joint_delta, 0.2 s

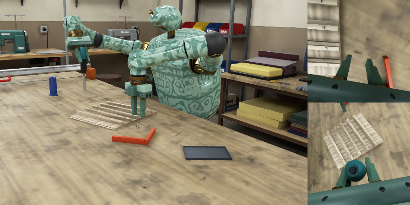R joints 125 44 -81 89 -85 96 -70, 592 -134 227, 0 60 -80, 100 0 0, 29. L joints 144 48 -126 109 -100 89 -143, 541 262 62, 0 2 -100, -20 98 2, 34. Torso joints 121. Base. Camera 1205 1282 439, -57 -78 -26, -81 58 2

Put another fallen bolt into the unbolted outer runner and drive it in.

R501500500500500501500472 L500477498500477522634489 B500500500
